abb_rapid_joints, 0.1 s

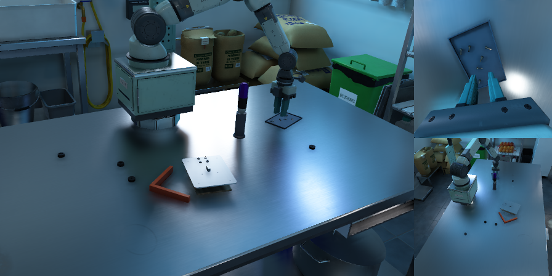R joints -75 61 -16 89 26 33 125, 228 456 48, 0 1 -100, 98 18 0, 26. Camera 1450 -645 749, -75 47 -46, 50 86 6
MoveAbsJ [-75.3,61.4,-15.7,88.7,25.9,33.4,125.4], vmax, fine, tool0;
g_MoveTo 25.6;

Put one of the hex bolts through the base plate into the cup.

MoveAbsJ [-76.7,61.7,-17.5,89.8,29.3,32.9,132.3], vmax, fine, tool0;
